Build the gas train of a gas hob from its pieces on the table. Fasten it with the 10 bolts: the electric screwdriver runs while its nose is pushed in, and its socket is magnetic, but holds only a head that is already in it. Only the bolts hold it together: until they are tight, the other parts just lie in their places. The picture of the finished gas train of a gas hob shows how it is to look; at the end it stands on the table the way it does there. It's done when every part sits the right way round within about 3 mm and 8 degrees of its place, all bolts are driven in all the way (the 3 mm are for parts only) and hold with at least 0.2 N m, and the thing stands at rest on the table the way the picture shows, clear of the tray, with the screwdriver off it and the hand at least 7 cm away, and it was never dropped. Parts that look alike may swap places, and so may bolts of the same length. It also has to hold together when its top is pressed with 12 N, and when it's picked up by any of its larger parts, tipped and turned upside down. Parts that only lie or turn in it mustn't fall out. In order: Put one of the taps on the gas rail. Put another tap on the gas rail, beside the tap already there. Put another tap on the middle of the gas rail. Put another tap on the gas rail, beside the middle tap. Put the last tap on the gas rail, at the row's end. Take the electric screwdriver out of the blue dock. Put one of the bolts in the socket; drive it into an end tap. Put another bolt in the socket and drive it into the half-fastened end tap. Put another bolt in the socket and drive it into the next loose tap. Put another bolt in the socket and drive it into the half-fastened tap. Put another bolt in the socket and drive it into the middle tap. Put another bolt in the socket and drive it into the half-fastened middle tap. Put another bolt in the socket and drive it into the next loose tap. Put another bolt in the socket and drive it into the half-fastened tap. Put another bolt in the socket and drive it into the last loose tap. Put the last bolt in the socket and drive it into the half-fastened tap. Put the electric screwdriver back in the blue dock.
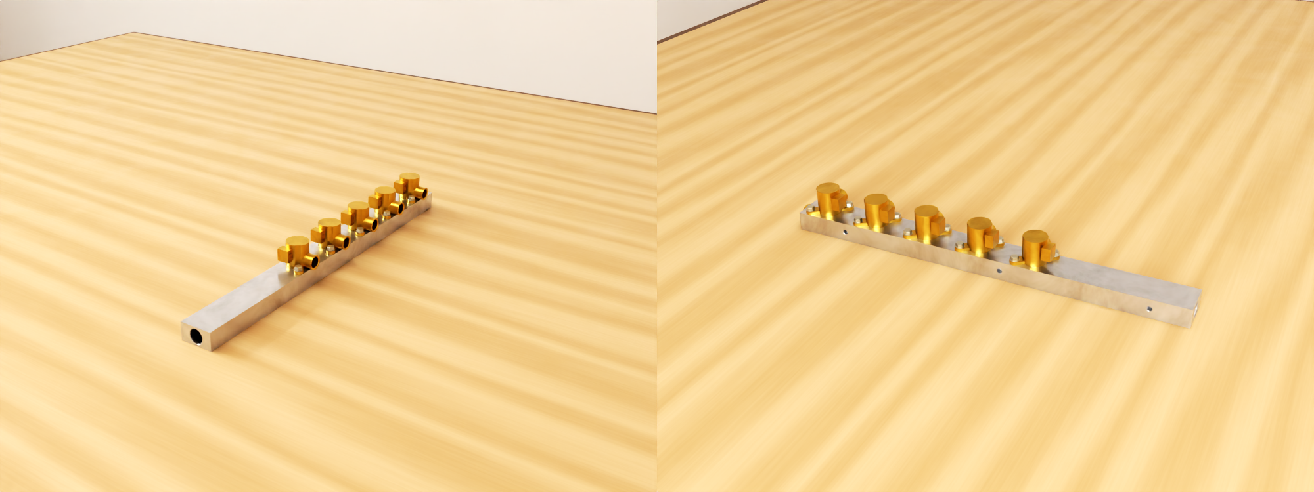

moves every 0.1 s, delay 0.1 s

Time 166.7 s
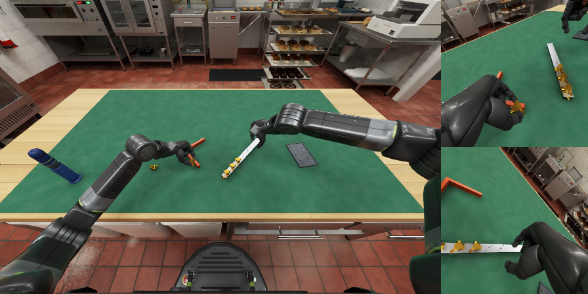C549 R537612359501600499466501594018t514524624i515570625m506544574r490540566l479539559e611551294 L472625347540591487469500405010t515471624i515437625m507455563r490457556l478458551e402608273 E500546

L546497514501512500500
L545497514501512500500t502492498
L544498513501512500500
L545498513500512500500
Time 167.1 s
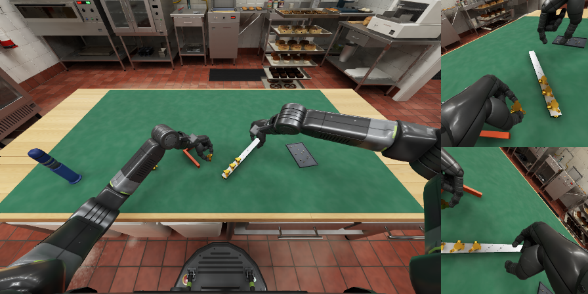C550 R536617356501600499465501594018t514524624i515570625m506544574r490540566l479539559e611556291 L488630349538591481455500411010t515471624i515437625m507455563r490457556l478458551e412612279 E500546

L545499513500512500500t501492498
L546499513500512499500
L546499513501512499500
L543499511501511500500
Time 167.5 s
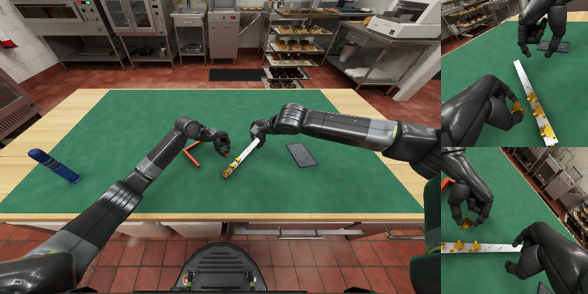C550 R536617356501600499465501594018t514524624i515570625m506544574r490540566l479539559e611556291 L506630354534591475440500420010t516471624i515437625m507455563r490457556l478458551e427608290 E500546

L539500510501510500500t500492498
L531505508501509500500
L522510506501506499500
L512514504500504500500
